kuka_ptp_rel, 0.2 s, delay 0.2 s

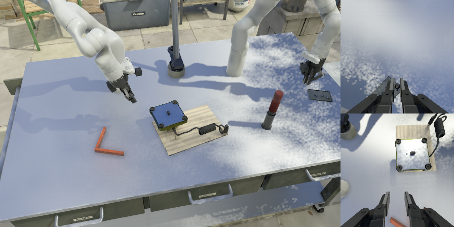R joints -67 38 -86 119 22 57 70, 353 -276 205, -5 34 -94, 99 17 1, 31. L joints -37 24 18 118 -20 40 138, 320 600 118, 8 -4 -100, -94 -35 -6, 11. Camera 1248 -285 1064, -66 13 -74, 20 98 0

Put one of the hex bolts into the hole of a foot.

R: PTP_REL {A1 -5.28, A2 1.16, A3 -0.51, A4 -3.49, A5 0.73, A6 4.84, A7 3.32}
L: PTP_REL {A1 0.63, A2 -3.15, A3 -2.48, A4 1.82, A5 -1.70, A6 3.57, A7 0.33}
L: GRIP(5.8)
